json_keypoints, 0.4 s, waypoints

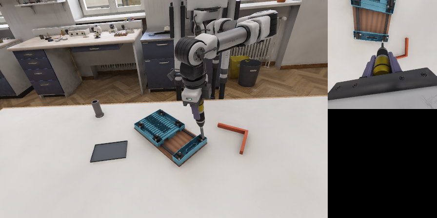R 776 -91 204, -12 14 -98, -90 40 17, 33. Base. Camera 1264 -155 573, -81 -9 -58, -5 100 -8
{"arm": {"points": [790.1, -107.7, 321.9, 799.8, -101.2, 199.5, 751.7, -79.9, 208.5]}, "base": [0.0, 0.0, 0.000]}

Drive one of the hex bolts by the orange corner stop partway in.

{"arm": {"points": [785.7, -98.2, 322.5, 792.4, -94.3, 200.8, 752.8, -76.6, 207.1]}, "base": [0.0, -0.1, 0.000]}
